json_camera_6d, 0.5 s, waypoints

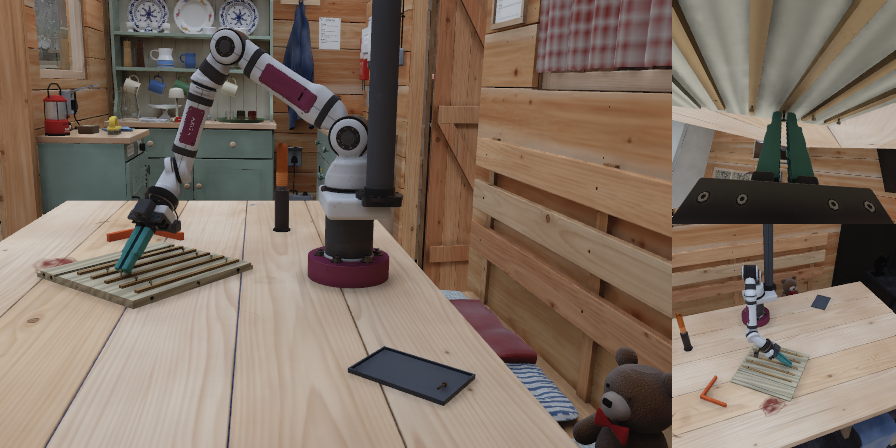R -408 81 1187, -29 81 -52, 92 9 -38, 6. Camera 1149, 2 -98 -22
{"arm": {"position": [-0.408, 0.081, 1.187], "rotation": [0.255, 0.585, 0.769, 0.922, 0.092, -0.376], "gripper": 0.006}}

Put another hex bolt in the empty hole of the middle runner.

{"arm": {"position": [-0.408, 0.084, 1.187], "rotation": [0.255, 0.585, 0.770, 0.922, 0.092, -0.376], "gripper": 0.000}}
